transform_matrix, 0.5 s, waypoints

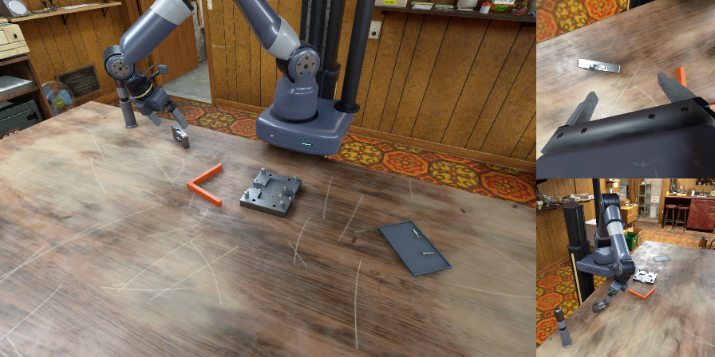R 313 -319 880, -40 21 -89, 11 98 18, 109. Base. Camera 984 309 1318, -73 -32 -60, -41 91 2
matrix: -0.909 0.107 -0.403 0.313 0.022 0.977 0.211 -0.319 0.417 0.183 -0.890 0.880; gripper: 0.109
base: 0.000 0.000 0.000

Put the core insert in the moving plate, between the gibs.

matrix: -0.736 0.375 -0.564 0.272 0.246 0.924 0.293 -0.348 0.631 0.077 -0.772 0.859
